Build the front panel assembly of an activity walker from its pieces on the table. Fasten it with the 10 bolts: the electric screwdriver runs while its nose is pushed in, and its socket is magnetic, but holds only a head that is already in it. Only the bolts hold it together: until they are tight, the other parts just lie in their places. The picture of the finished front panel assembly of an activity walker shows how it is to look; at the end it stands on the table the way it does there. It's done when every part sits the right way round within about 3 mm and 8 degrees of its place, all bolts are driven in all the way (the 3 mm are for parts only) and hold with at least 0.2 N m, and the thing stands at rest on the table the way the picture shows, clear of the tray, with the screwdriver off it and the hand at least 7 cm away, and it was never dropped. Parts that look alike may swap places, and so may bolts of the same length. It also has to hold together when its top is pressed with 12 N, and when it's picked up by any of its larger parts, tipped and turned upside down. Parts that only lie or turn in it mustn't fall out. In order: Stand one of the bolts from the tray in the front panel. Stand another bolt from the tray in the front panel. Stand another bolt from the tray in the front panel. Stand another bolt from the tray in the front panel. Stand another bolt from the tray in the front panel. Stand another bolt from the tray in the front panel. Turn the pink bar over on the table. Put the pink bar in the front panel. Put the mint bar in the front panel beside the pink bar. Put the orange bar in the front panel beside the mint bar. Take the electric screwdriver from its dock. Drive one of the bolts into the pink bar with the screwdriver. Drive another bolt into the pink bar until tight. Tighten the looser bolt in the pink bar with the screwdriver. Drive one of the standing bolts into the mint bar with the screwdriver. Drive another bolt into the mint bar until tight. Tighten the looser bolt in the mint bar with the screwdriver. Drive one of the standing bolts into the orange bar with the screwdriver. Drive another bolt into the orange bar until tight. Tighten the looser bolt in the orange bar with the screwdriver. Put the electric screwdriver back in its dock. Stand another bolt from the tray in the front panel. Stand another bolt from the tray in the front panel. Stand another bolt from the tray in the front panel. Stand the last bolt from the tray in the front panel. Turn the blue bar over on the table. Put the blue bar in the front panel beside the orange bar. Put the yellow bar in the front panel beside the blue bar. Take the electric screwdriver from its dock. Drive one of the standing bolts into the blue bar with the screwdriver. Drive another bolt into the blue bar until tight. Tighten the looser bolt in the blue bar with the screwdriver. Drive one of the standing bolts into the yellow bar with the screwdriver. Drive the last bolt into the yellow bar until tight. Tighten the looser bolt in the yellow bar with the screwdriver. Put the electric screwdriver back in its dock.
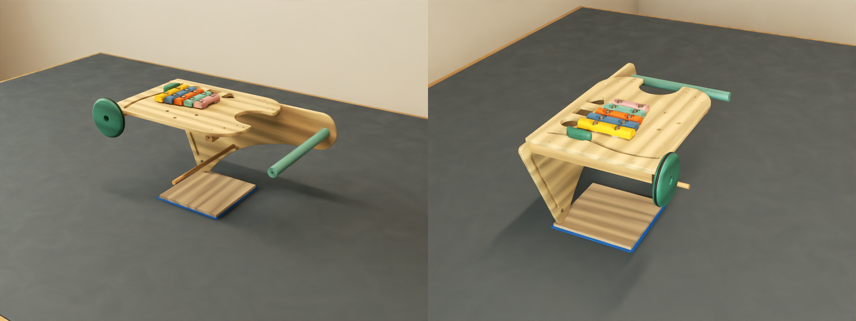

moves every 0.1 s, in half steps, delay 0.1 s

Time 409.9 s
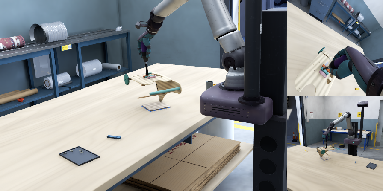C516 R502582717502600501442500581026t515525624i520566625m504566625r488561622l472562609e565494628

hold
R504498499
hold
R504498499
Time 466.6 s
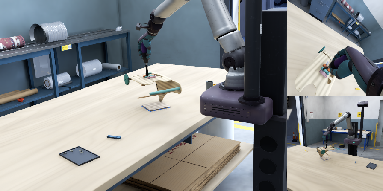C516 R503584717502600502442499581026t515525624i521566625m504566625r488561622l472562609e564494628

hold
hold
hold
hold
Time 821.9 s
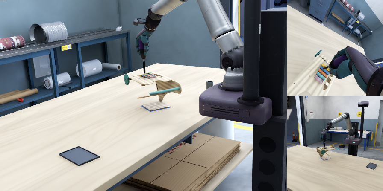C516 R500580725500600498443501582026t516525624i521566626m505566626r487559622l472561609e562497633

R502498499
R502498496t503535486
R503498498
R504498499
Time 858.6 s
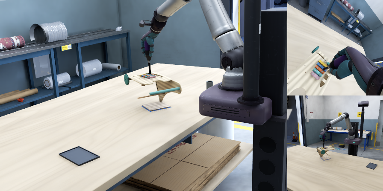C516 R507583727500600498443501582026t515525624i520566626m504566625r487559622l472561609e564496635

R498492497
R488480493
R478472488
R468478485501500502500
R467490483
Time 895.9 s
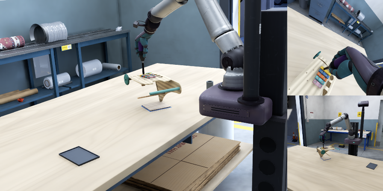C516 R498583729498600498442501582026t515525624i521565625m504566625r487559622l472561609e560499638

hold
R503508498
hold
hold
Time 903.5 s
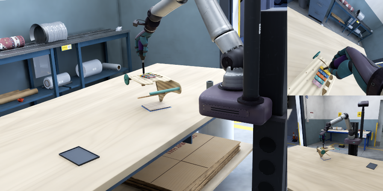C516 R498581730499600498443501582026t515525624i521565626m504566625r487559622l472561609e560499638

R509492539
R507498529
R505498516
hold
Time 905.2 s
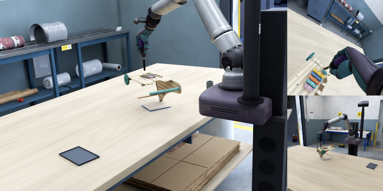C516 R500580737499600499443501582026t515525624i521565626m504566625r487559622l472561609e560502642

R498504494
R499508496
R501510497
R501512497
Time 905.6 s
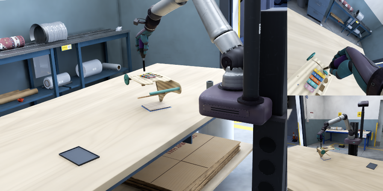C516 R499581736499600499443501582026t515525624i521565626m504566625r487559622l472561609e560502642

R502510499
R502510499
R502510499
R502510499
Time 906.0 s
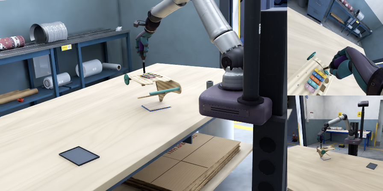C516 R499584736499600499443501582026t515525624i521565626m504566625r487559622l472561609e559503643

R502510499
R502510499
R502510499
R502512499i499479492
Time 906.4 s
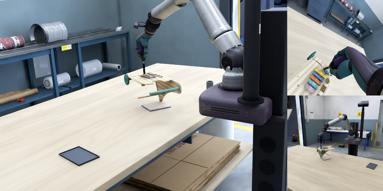C516 R499585736499600499443500582026t515525624i521565626m504566625r487559622l472561609e559503643

R502512499
R502512499
hold
hold
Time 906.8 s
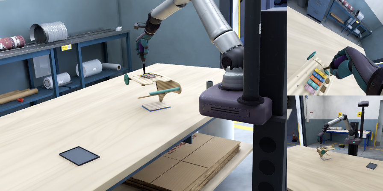C516 R499586736499600499443500582026t515525624i520565625m504566625r487559622l472561609e559503643

hold
R501506497
R501502497
R501500497t503536486
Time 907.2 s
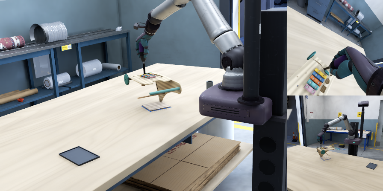C516 R499586736499600499443500582026t515525624i520565625m504566625r487559622l472561609e559503643

R503500498
hold
hold
hold
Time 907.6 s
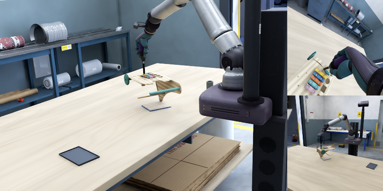C516 R499585736499600499443501582026t515525624i520565625m504566625r487559622l472561609e559503643

hold
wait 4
R502502499
R502500499
hold
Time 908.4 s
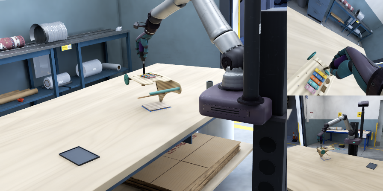C516 R499585736499600499443501582026t515525624i520565625m504566625r487559622l472561609e559503643

hold
hold
hold
hold
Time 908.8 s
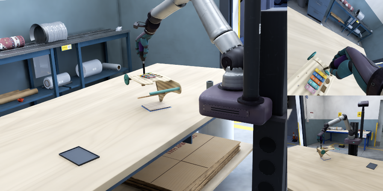C516 R499585736499600499443501582026t515525624i520565625m504566625r487559622l472561609e559503643

hold
hold
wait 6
R502504499
R503506498
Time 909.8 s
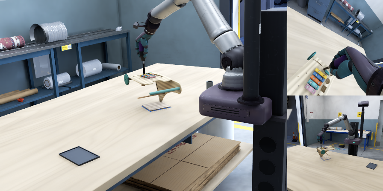C516 R499585736499600499443501582026t515525624i520565625m504566625r487559622l472561609e559503643

R503510498
R503512498
R503512498
R503512498t503536486
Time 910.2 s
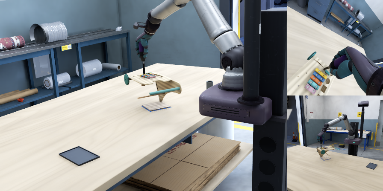C516 R499586736499600499443500582026t515525624i520565625m504566625r487559622l472561609e559503643

R503512498
hold
hold
hold
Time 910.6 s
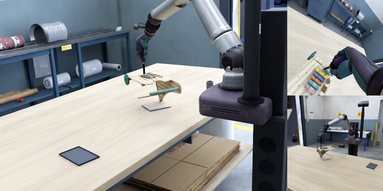C516 R499586736499600499443500582026t514525624i520565625m504566625r487559622l472561609e559503643

hold
R503506498
R503500498
R504496499
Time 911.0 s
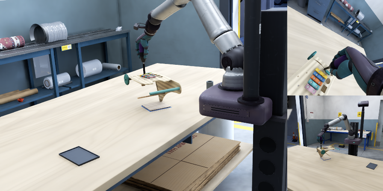C516 R499586736499600499443500582026t514525624i520565625m504566625r487559622l472561609e559503643

hold
hold
R503500498
hold
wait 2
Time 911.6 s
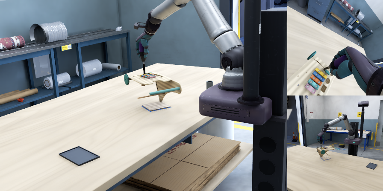C516 R499586736499600499443500582026t514525624i520565625m504566625r487559622l472561609e559503643

hold
hold
Rt504536486
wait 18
Rt505536486
hold
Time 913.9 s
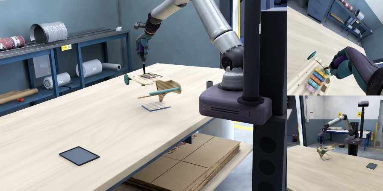C516 R499586736499600499443500582026t514525624i520565625m504566625r487559622l472561609e559503643

hold
hold
hold
hold
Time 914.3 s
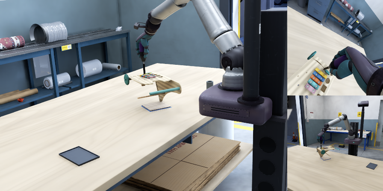C516 R499586736499600499443500582026t515525624i520565625m504566625r487559622l472561609e559503643

Rt504536486
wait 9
R502500499i500479493
R502488499t503536486
R502470499
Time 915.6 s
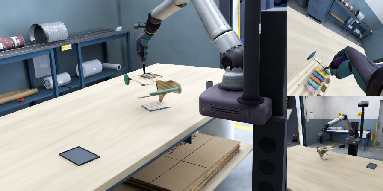C516 R499585736499600499443501582026t515525624i520566626m504566625r487559622l472561609e559503643

R508454494
R518442488
R526454481
R529472479
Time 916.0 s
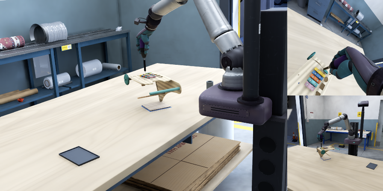C516 R501579735499600499443501582026t515525624i521565626m504566625r487559622l472561609e560501641

R526488481500498500500
R517494486
R512496492
hold
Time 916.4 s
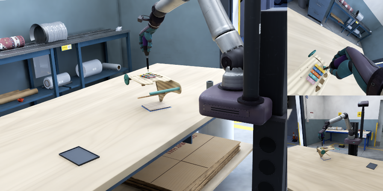C516 R505577732499600499442500582026t515525624i521565626m504566625r487559622l472561609e564498637

hold
R502496499
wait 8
Rt504536485
R502498499
R501504497
R501512494
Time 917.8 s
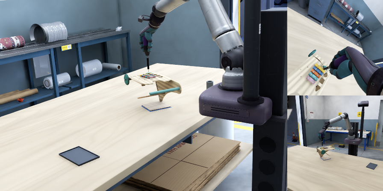C516 R505577732499600499442501582026t515525624i521566626m504566625r487559622l472561609e564498637

R501514494t504536486
R502510496
R501506497
hold
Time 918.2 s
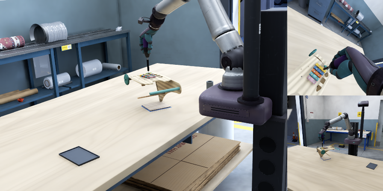C516 R505580731499600499442501582026t515525624i521566626m504566625r487559622l472561609e564498638

hold
R500500500
R501500497
R502500496
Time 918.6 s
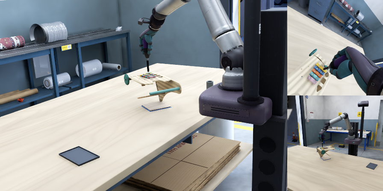C516 R504580731499600499442501582026t515525624i521566626m504566625r487559622l472561609e564498638

hold
R504498499
hold
R502498503
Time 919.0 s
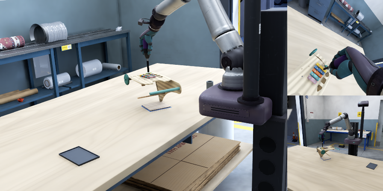C516 R505581731499600499442501582026t515525624i521566626m504566625r487559622l472561609e564498638

R498498501
R499498498
R499498496
R504496495
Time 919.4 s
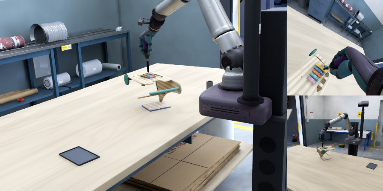C516 R504581732499600499442501582026t515525624i521566626m504566625r487559622l472561609e564498638

R503496498
hold
hold
hold
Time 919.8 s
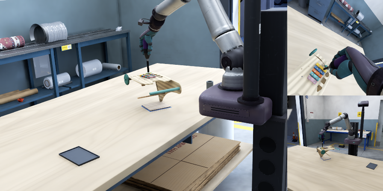C516 R504581731499600499442501582026t515525624i521566626m504566625r487559622l472561609e564498638

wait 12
R501498497
R502500496
R502502496
R503504498
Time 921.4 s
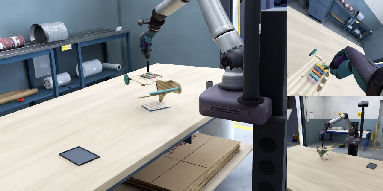C516 R504581731499600499442501582026t515525624i521566626m504566625r487559622l472561609e564498638

R502502499
R500502500
hold
R501498497
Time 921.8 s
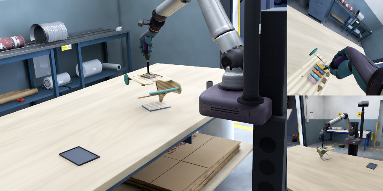C516 R504582731499600499442501582026t515525624i521565626m504566625r487559622l472561609e563498638

R502498496
R505498497
hold
R503498501
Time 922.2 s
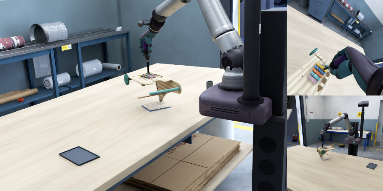C516 R505582731499600499442500582026t515525624i521566626m504566625r487559622l472561609e564498638

R500500500
R499500498
hold
R502500496
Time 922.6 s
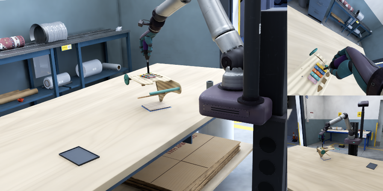C516 R504582731499600499442500582026t515525624i521565626m504566625r487559622l472561609e563498638

hold
R503500498
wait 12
R502498496
hold
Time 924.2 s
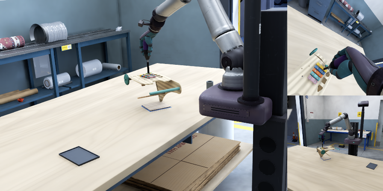C516 R505582731499600499442500582026t515525624i521566626m504566625r487559622l472561609e564498638

R502500496
R502500496m500488495
hold
hold
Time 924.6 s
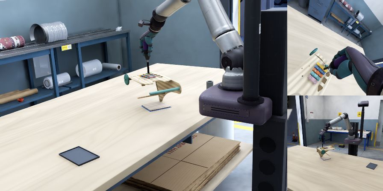C516 R505582731499600499442500582026t515525624i521566626m504566625r487559622l472561609e564498638

R502500499i500479492
R503500501
hold
hold
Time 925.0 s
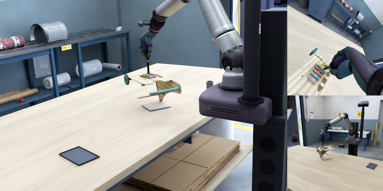C516 R505582731499600499442500582026t515525624i522565626m504566625r487559622l472561609e564498638

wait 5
Rt505536486
hold
hold
hold
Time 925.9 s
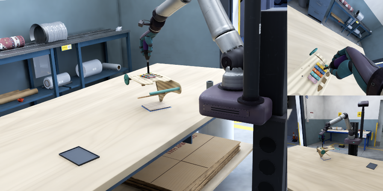C516 R505582731499600499442500582026t515525624i522565626m504566625r487559622l472561609e564498638

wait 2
R502500499
R503502501
R503504501
R502506499
R502506499i498479492m501489496
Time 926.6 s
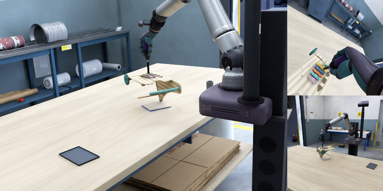C516 R505583731499600499442500582026t515525624i522565626m504566625r487559622l472561609e564498638

R502508499
hold
R502508499
hold
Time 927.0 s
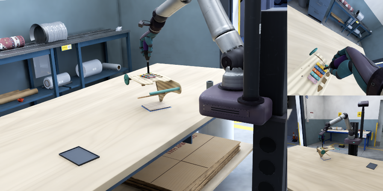C516 R505583731499600499442500582026t515525624i522565626m504566625r487559622l472561609e564498639

hold
hold
R502506499
hold
